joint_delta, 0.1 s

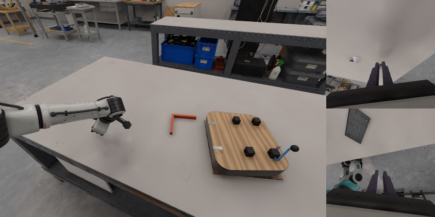R joints 41 111 -62 68 113 -109 2, 110 -660 213, -36 34 -87, -68 -73 0, 18. L joints 79 28 -104 73 48 -87 -38, 602 339 41, 27 60 -75, -96 13 -25, 11. Torso joints 343. Base. Camera 154 3 560, 76 2 -66, 3 -100 0

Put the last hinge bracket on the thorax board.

R500500499500501500500500 L485405460389495443425489 B500500500
